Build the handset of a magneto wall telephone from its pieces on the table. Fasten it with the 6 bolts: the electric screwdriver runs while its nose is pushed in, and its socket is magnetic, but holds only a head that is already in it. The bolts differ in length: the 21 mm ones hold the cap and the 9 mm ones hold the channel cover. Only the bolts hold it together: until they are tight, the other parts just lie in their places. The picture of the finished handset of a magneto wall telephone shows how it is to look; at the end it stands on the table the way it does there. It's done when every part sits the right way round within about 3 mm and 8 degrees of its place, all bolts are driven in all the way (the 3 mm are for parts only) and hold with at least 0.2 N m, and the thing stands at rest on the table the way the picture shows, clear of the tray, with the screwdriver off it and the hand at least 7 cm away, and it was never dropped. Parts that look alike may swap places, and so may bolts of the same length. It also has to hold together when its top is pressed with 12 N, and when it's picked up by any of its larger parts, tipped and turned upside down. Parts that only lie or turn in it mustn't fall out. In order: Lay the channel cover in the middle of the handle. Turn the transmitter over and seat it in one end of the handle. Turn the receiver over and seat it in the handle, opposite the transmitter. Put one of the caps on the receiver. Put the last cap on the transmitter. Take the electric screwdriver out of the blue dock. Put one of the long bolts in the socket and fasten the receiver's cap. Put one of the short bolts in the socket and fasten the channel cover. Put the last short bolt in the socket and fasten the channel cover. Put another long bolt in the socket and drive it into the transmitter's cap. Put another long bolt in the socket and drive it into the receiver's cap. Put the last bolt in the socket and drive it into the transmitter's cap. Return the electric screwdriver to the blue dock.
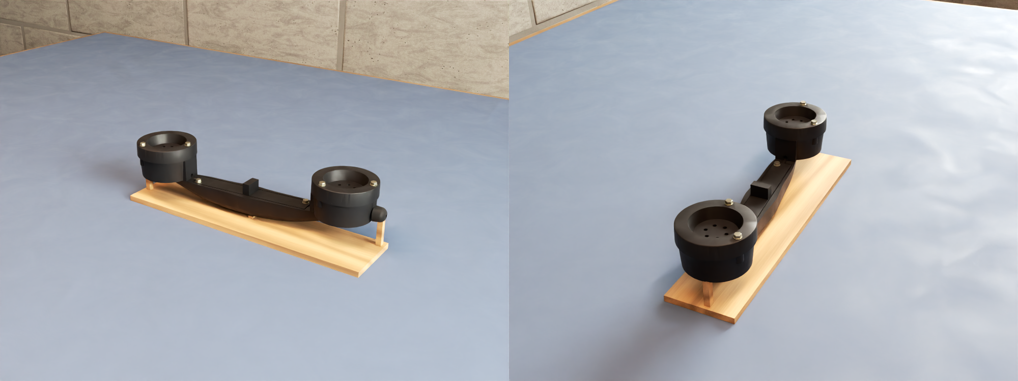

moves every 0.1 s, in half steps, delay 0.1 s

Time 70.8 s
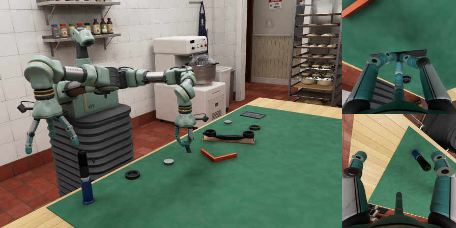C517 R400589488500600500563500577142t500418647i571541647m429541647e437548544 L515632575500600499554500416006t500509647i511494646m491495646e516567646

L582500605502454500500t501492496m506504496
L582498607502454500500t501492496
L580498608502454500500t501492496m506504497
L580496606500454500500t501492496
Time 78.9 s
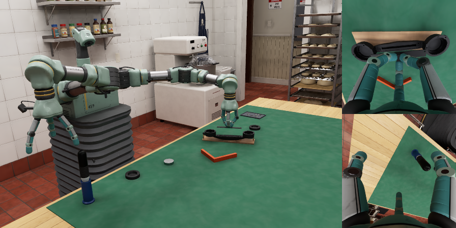C517 R400589488500600500563500577142t500418647i571541647m429541647e437548544 L576640650500600499598500520006t500509647i511494646m491495646e518573691

L498522502482498505500t501492496
L501538504473498506500t501492496
L501548506469498507500t501492496
L501544504472498504500t501492496
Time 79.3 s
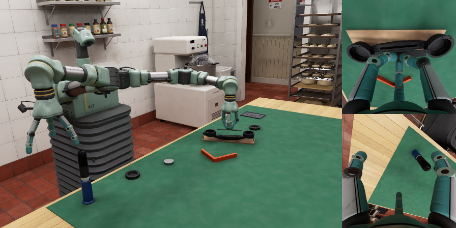C517 R400589488500600500563500577142t500418647i571541647m429541647e437548544 L576644650497599489598505520006t500509647i511494646m491495646e517576692

L498538502482498503500t501492496
L498526500t501492496
L496514501t501492496
L494506501t501492496
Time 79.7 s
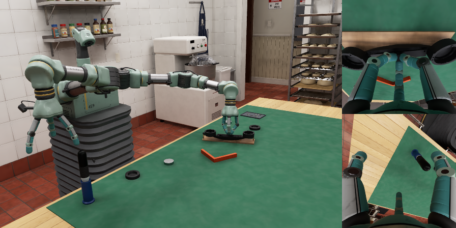C517 R400589489500600500563500577142t500418647i571541647m429541647e437548544 L577651650496598479598509520006t500509647i511494646m491495646e516581694

L492500501t501492496
L490498503t501492496
L488496504t501492496
Lt501492496
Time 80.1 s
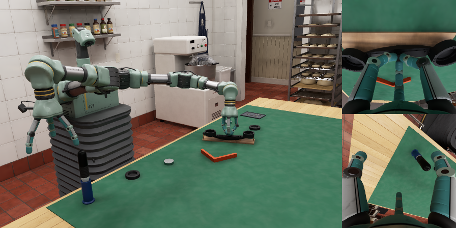C517 R400589488500600500563500577142t500418647i571541647m429541647e437548544 L576652650496598479598509520006t500509647i511494646m491495646e516582695

L496496501t501492496m506503497
L502496502t501492496
L502496502t501492496
L501496504502500500500t501492496i492508495
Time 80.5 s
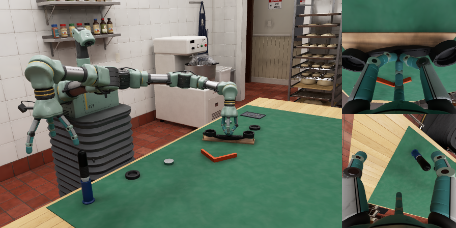C517 R400589488500600500563500577142t500418647i571541647m429541647e437548544 L576652651496598479598509520006t500509647i511494646m491495646e516582695

L499496504504500499500t501492496
L498496502510500497500t501492496
L498498498518500495500t501492496
L495500495525500494500t501492496
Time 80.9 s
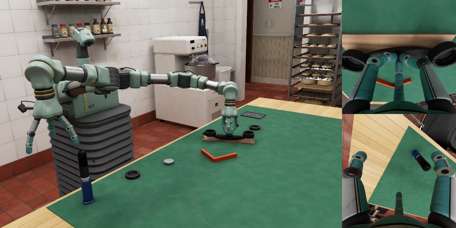C517 R400589488500600500563500577142t500418647i571541647m429541647e437548544 L576651651496598482598507521006t500509647i511494646m491495646e516582694

L495500493531500493500t501492496
L495500493527500494500t501492496i491508494m505504497
L493500495518500495500t501492496
Lt501492496
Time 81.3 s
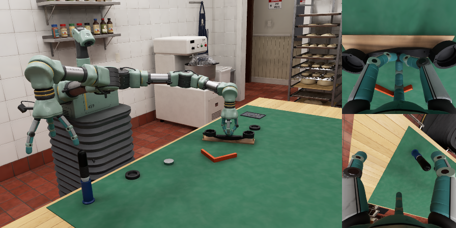C517 R400589488500600500563500577142t500418647i571541647m429541647e437548544 L576652650500600498598501521006t500509647i511494646m491495646e517580690

Lt501492496
Lt501492496
Lt501492496
Lt501492496
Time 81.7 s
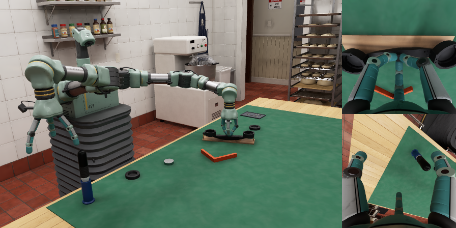C517 R400589489500600500563500577142t500418647i571541647m429541647e437548544 L576652650500600499598500521006t500509647i511494646m491495646e518580689

Lt501492496
Lt501492496
Lt501492496
Lt501492496
Lt501492496m505503497
Lt501492496
Lt501492496
Lt501492496
Lt501496498i496504497m503502498
Lt500501500i499500500m500500501
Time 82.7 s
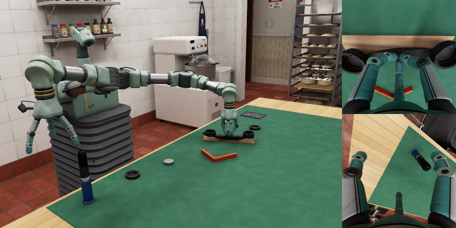C517 R400589488500600500563500577142t500418647i571541647m429541647e437548544 L576652650500600499598500521006t500509647i511494646m491495646e518580689

Lt500502500i501499500m499499500
Lt500503500i502499500m498499500
Lt500503500i504498500m497498500
Lt500509500i507496500m493496500
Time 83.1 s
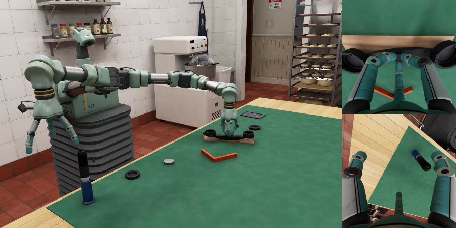C517 R400589488500600500563500577142t500418647i571541647m429541647e437548544 L576652650500600499598500521010t500512647i512492646m489494646e517580689

Lt500509500i507496500m493495500
Li504498500m494496500
hold
hold
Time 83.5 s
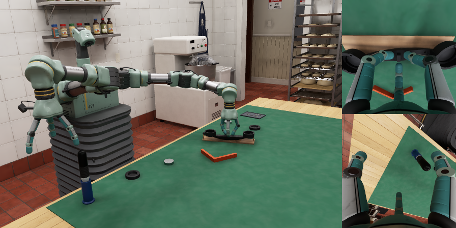C517 R400589488500600500563500577142t500418647i571541647m429541647e437548544 L576652650500600499598500521027t500521647i519489646m482490646e518580690

L496488501
L496474501
L496456499
L495440493
L492434485
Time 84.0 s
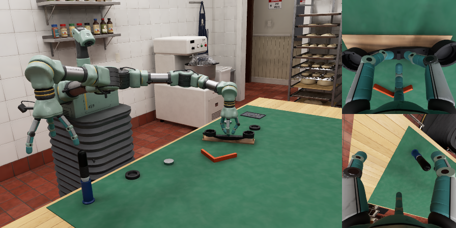C517 R400589488500600500563500577142t500418647i571541647m429541647e437548544 L576650650500600499598500521028t500522647i519489646m481489646e517578690

L491438481
L491452483
L494472489
hold
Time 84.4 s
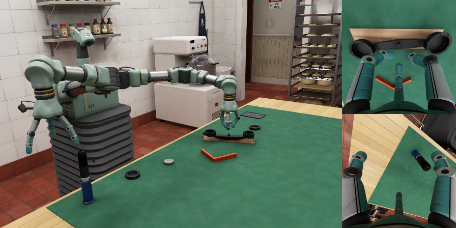C517 R400589488500600500563500577142t500418647i571541647m429541647e437548544 L575640648500600499598500521028t500522647i519489646m481489646e518573690

L496494499
hold
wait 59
Lt500502501i502499501m498499501
Lt500514504i512493504m488493504
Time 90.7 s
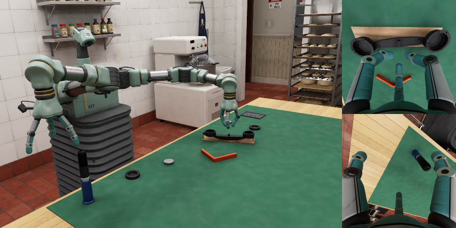C517 R400589488500600500563500577142t500418647i571541647m429541647e437548544 L575639647500600499598500521028t500522647i519489646m481489646e518573690

Lt500531505i530483505m470483505
Lt500549501i543475501m457475501
Lt500546496i541476496m459476496
hold
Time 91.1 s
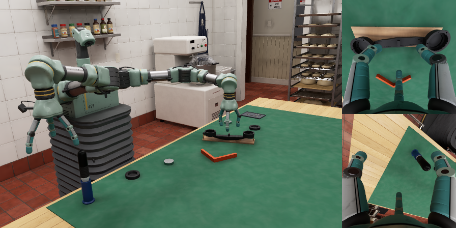C517 R400589488500600500563500577142t500418647i571541647m429541647e437548544 L575639647500600499598500521105t500561652i552470652m448470652e518573690

Lt500514496
hold
hold
Li501500500
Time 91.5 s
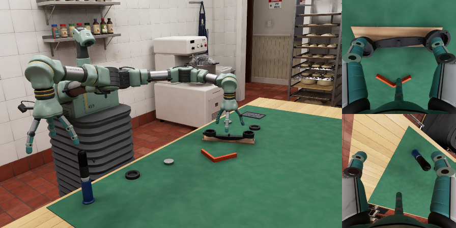C517 R400589488500600500563500577142t500418647i571541647m429541647e437548544 L575639647500600499598500521142t500582647i570459647m429459647e518573690

Lt500499500
Lt500499500
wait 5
L496496499t500498500i498501500m501501500
L482492490500504500500t500495500i496502500m504503500
L464486477500508500500t500493500i494503500m506503500
L442478460500514500500t500496500i496502500m504502500
